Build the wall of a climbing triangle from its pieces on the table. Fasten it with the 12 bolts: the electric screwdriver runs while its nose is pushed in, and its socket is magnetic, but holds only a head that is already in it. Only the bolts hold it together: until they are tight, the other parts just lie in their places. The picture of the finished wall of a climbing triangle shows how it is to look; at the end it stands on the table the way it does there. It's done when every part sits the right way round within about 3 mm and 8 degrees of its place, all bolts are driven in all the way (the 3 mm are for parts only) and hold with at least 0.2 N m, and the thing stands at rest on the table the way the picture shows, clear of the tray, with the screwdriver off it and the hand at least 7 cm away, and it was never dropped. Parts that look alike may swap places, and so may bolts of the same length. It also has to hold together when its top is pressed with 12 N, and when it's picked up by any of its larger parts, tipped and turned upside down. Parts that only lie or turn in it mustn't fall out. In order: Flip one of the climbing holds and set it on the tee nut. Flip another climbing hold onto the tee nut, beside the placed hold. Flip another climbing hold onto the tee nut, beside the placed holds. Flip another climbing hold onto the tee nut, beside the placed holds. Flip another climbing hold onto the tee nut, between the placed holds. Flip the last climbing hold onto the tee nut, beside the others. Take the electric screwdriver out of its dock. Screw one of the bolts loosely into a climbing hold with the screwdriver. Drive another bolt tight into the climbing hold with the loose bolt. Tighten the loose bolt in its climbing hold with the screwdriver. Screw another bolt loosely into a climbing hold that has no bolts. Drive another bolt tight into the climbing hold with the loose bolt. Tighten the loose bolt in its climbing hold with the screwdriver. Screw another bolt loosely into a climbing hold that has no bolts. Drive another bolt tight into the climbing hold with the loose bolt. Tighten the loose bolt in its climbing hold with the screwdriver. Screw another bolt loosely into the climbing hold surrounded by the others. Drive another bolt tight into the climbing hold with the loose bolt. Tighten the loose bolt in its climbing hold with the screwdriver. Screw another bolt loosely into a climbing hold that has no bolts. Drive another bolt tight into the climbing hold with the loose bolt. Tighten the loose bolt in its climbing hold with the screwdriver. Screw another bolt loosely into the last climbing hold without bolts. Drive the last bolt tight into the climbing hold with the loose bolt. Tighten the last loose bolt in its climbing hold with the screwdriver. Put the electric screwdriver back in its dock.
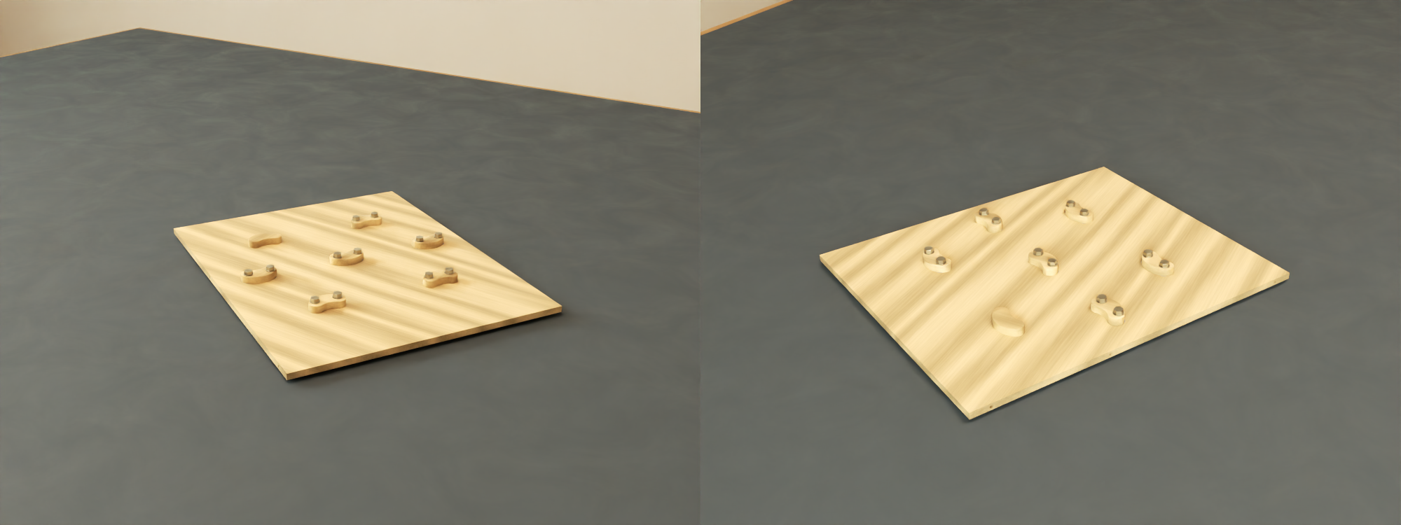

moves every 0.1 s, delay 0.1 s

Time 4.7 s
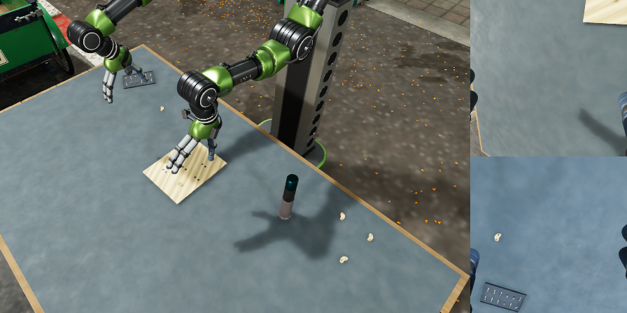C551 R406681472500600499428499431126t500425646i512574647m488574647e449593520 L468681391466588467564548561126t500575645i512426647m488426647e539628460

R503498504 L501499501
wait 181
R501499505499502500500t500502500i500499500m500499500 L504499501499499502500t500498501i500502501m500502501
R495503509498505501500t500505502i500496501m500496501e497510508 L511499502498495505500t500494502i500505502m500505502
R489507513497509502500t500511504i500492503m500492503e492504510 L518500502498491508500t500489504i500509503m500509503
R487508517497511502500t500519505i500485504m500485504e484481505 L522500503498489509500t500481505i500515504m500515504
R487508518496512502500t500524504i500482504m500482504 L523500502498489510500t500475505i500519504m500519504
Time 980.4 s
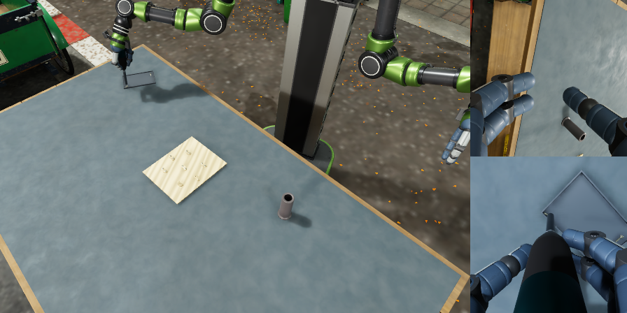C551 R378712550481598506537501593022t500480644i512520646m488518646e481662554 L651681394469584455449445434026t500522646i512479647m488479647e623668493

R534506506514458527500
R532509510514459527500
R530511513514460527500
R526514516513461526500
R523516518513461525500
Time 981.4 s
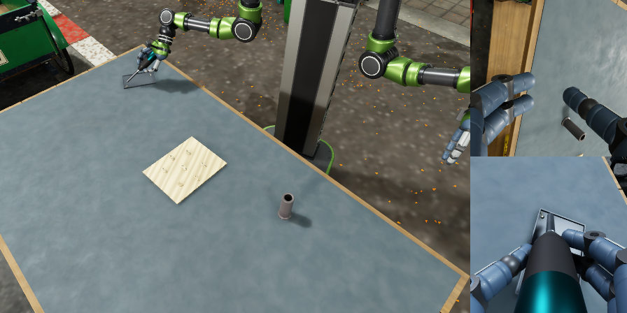C551 R397721559423562483450459576022t500480644i512520646m488517646e510669553 L651681394468584455449445434026t500522646i512479647m488479647e623668493

R503519525512467521500
R500515521510472518500
R500512517508478515500
R500507511505485510500
hold
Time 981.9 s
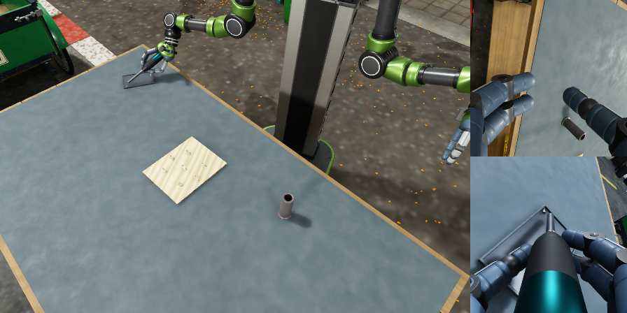C551 R398728567421545458439435545022t500480644i512520646m488517646e503668558 L651681394468584455449445434026t500522646i512479647m488479647e623668493

hold
hold
hold
hold
hold
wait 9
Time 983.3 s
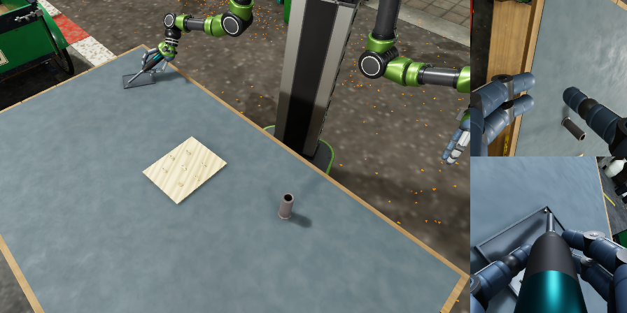C551 R398729569422542453439431539022t500480644i512520646m488517646e501667560 L651681394468584455449445434026t500522646i512479647m488479647e623668493

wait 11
R500500499
R500501497
R500503495
R501504493
R500504493
R499503495
R498502497
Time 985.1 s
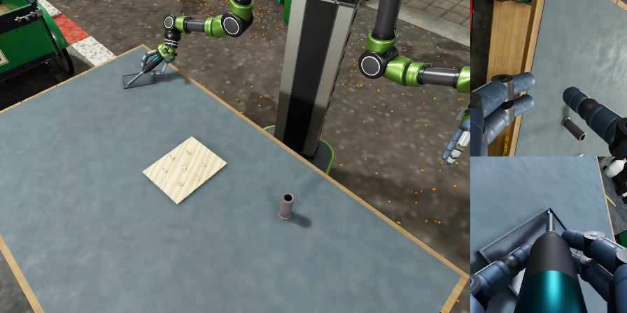C551 R398731567422542453439431539022t500480644i512520646m488517646e501667559 L651681394469584455449445434026t500522646i512479647m488479647e623668493

R497501498
R497500498
R497499498
R498499498
R499499498
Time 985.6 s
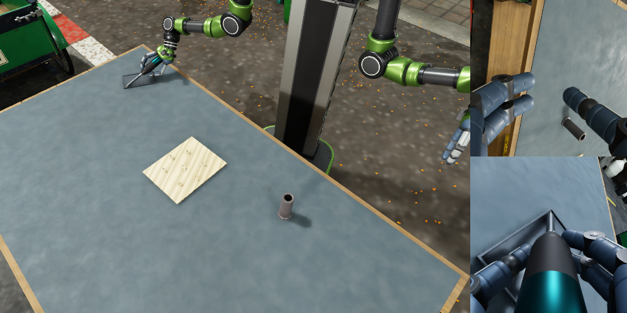C551 R396732565422542453439431539022t500480644i512520646m488517646e500667559 L651681394468584455449445434026t500522646i512479647m488479647e623668493

R500499497
hold
R500500497495503497500
R500500498487507492500
R500500498477513486500
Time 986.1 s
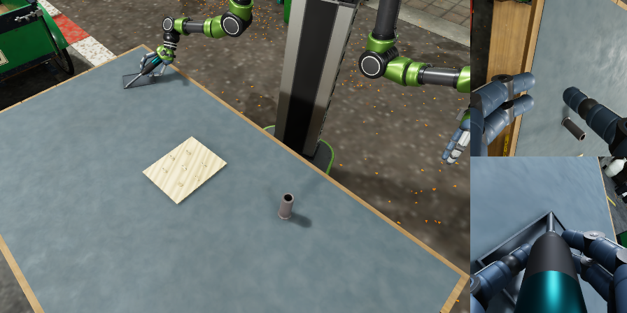C551 R396731565422542454439431540022t500480644i512520646m488517646e500667559 L651681394468584455449445434026t500522646i512479647m488479647e623668493

R500500498468517481500
R500499498462520477500
R500499499459521475500
R500499499458522475500
R500499499458522475500
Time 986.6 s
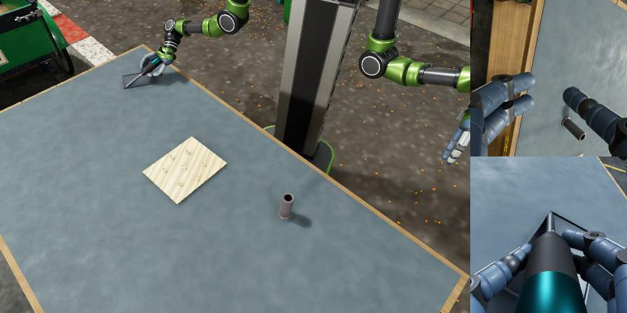C551 R397731564422542454440468573022t500480644i512520646m488517646e496666563 L651681394468584455449445434026t500522646i512479647m488479647e623668493

R499499499458523474500
R499498499458522474500
R499499499458522474500
R500499499458522475500
R500499499462520478500
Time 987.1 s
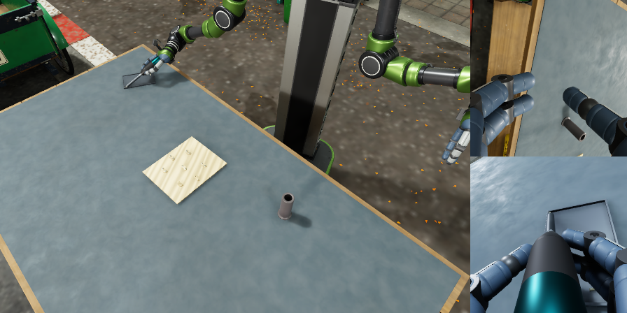C551 R396731564422542455465531589022t500480644i512520646m488517646e493665566 L651681394468584455449445434026t500522646i512479647m488479647e623668493

R501499500469516482500
R502499501483509489500
R503500501497502498500
R503500501513493507500
R502501501525486515500
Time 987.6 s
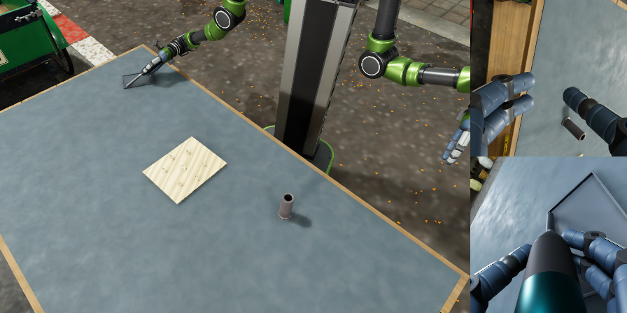C551 R396731564421542454491566575022t500480644i512520646m488517646e493665566 L651681394468584455449445434026t500522646i512479647m488479647e623668493

R501500501532482519500
R500500501533482519500
R499500501532482518500
R499500500531483517500
R499500500533482518500
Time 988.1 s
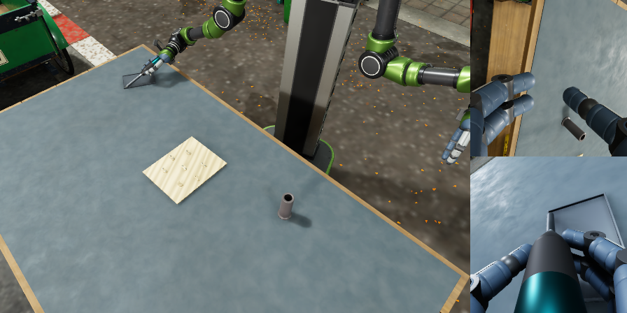C551 R397731564421541454464530589022t500480644i512520646m488517646e493665566 L651681394468584455449445434026t500522646i512479647m488479647e623668493

R499500501536480520500
R500500501539479522500
R500500502540478523500
R500499501541477524500
R500499502541477524500
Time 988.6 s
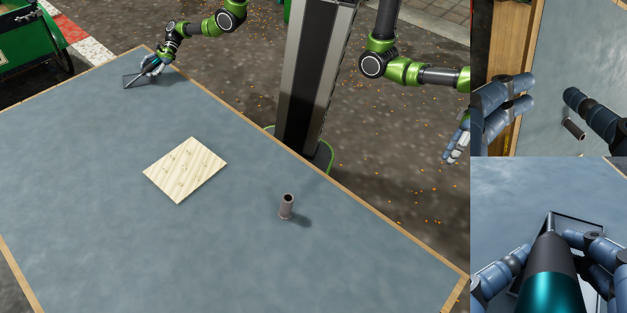C551 R396732564421542454442475577022t500480644i512520646m488517646e495666563 L651681394469584455449445434026t500522646i512479647m488479647e623668493

R500498502535481520500
R501496502527486515500
R502495503517491509500
R503493503
R503491501504498501500
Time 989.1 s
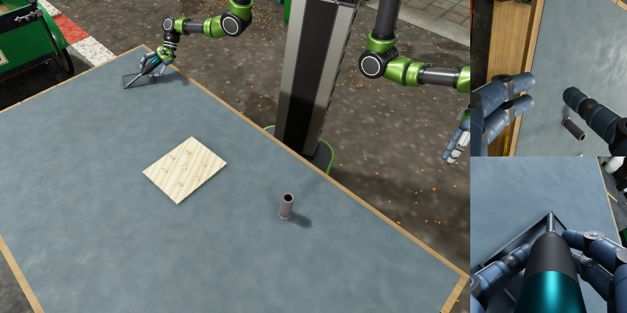C551 R396731565422542454439433542022t500480644i512520646m488517646e500667559 L651681394469584455449445434026t500522646i512479647m488479647e623668493

R504489500501501498500
R504484495500505494500
R504479489500509489500
R504474481500514483500
R502470475500519477500
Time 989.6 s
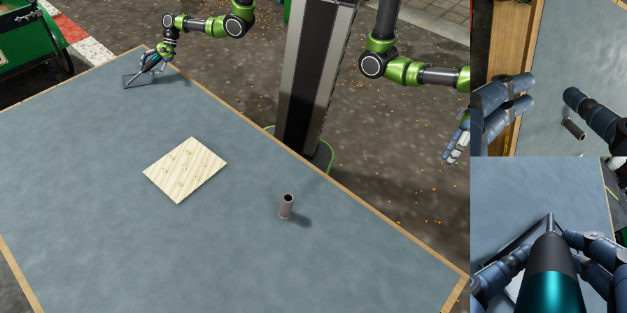C551 R398727564423546457437434541022t500480644i512520646m488517646e503668557 L651681394469584455449445434026t500522646i512479647m488479647e623668493

R500468471500523472500
R497468468500525469500
R493469468500527467500
R488469468500528466500
R484471468500529464500
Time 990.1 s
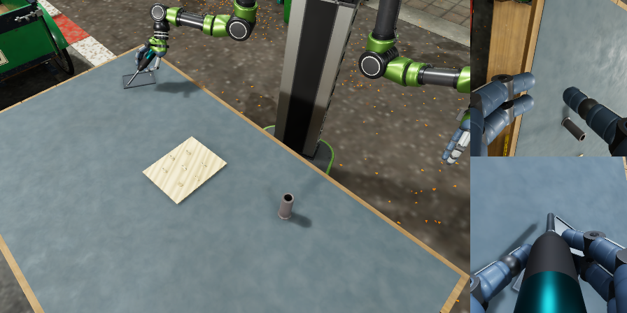C551 R397716553435572478433457560022t500480644i512520646m488517646e504668554 L651682394469584455449445434026t500522646i512479647m488479647e623668493

R480472468500531462500
R476474469500531461500
R474477472500531461500
R475481478500528465500
R480485485500523472500
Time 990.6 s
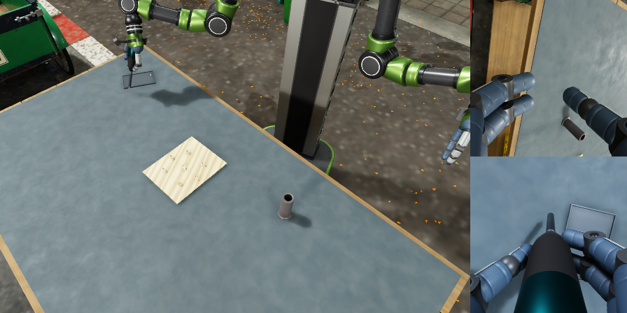C551 R389707541473596497449488585021t500480644i512520646m488517646e480662553 L651681394468584455449445434026t500522646i512479647m488479647e623668493

R487489491500516480500
hold
R498495498
R500497499500502499500
R501497500
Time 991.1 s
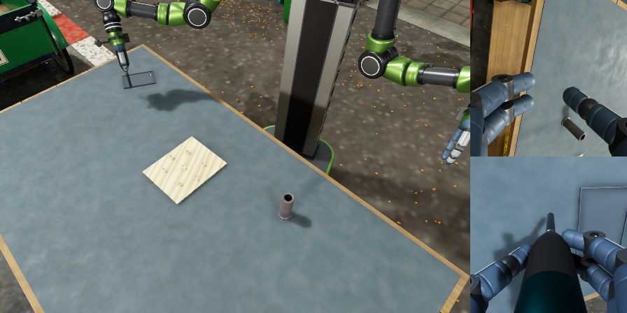C551 R384704537500600500467500594021t500480644i512520646m488517646e464654552 L651681394469584455449445434026t500522646i512479647m488479647e623668493

hold
hold
hold
hold
hold
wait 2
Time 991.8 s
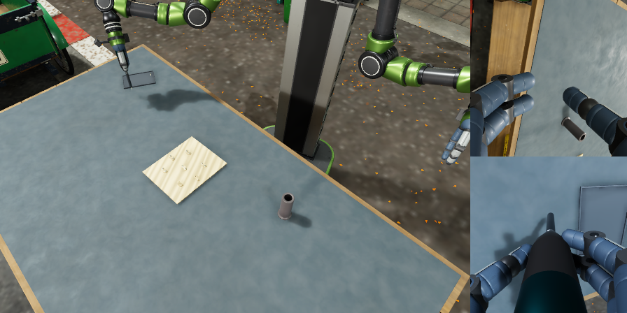C551 R384704537500600500468500595021t500480644i512520646m488517646e464654552 L651681394469584455449445434026t500522646i512479647m488479647e623668493

hold
hold
hold
hold
hold
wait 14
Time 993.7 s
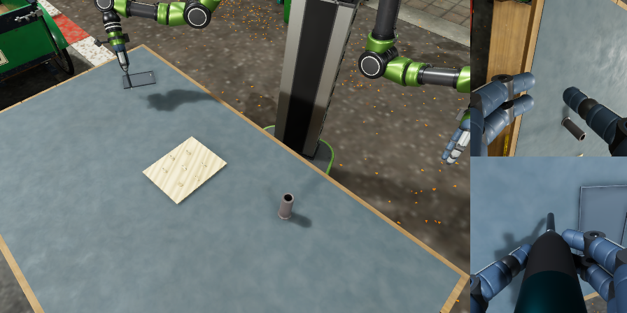C551 R384704537500600500468500595021t500480644i512520646m488517646e464654552 L651681394469584455449445434026t500522646i512479647m488479647e623668493

hold
hold
hold
hold
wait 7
R504499497
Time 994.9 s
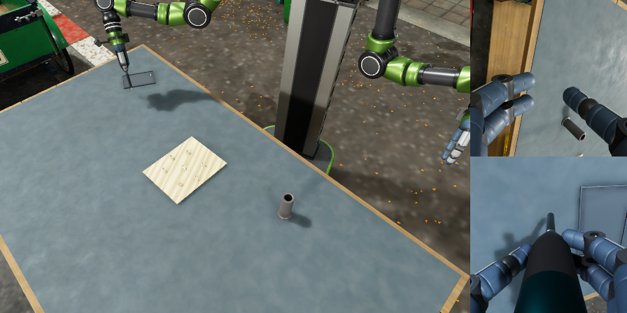C551 R384704537500600500468500595021t500480644i512520646m488517646e464654552 L651681394469584455449445434026t500522646i512479647m488479647e623668493

R509499491
R517499480500501501500
R526498468500502500500
R533498458499503500500
R538498451499504500500
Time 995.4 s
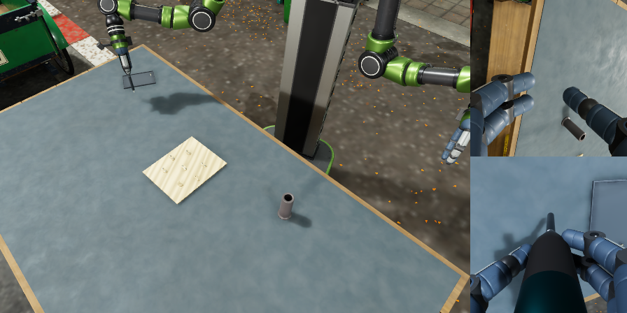C551 R389704531499600500469500595021t500480644i512520646m488517646e468656550 L651681394469584455449445434026t500522646i512479647m488479647e623668493

R541498447499504500500
R542499445500504500500
R543499444500504500500
R543499444500504500500
R544499444499503500500
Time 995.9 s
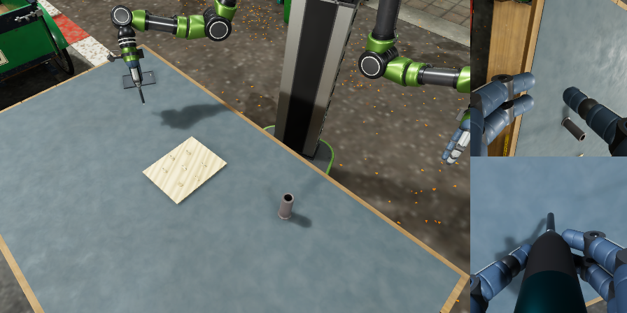C551 R404704509499600500474500597021t500480644i512520646m488517646e482662544 L651681394469584455449445434026t500522646i512479647m488479647e623668493

R544499444499503500500
R544499443499503500500
R543498443499504500500
R542497443499504500500
R542498444499504500500
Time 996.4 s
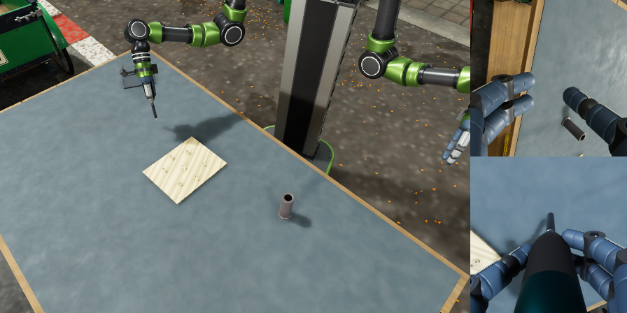C551 R420704487499600500479500598021t500480644i512520646m488517646e493666541 L651682394469584455449445434026t500522646i512479647m488479647e623668493

R542498444499504500500
R543498444499504500500
R543498444499504500500
R542498444
R542499444499503500500
